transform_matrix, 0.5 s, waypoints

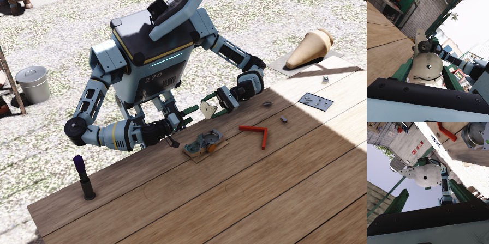R 472 -77 211, 0 100 0, -50 0 -86, 104. L 485 0 211, -1 -100 -2, -85 0 52, 74. Base. Camera 1667 -842 1288, -67 40 -62, 57 82 -8
right matrix: 0.864 -0.504 0.005 0.472 -0.006 0.000 1.000 -0.077 -0.504 -0.864 -0.003 0.211; gripper: 0.104
left matrix: 0.520 -0.854 -0.012 0.485 -0.025 -0.001 -1.000 0.000 0.854 0.520 -0.021 0.211; gripper: 0.074
base: 0.000 0.000 0.000

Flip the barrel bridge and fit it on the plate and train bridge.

right matrix: 0.864 -0.504 0.006 0.467 -0.257 -0.430 0.865 -0.148 -0.434 -0.749 -0.501 0.226
left matrix: 0.373 -0.928 -0.008 0.479 -0.473 -0.182 -0.862 0.001 0.798 0.325 -0.507 0.171; gripper: 0.064
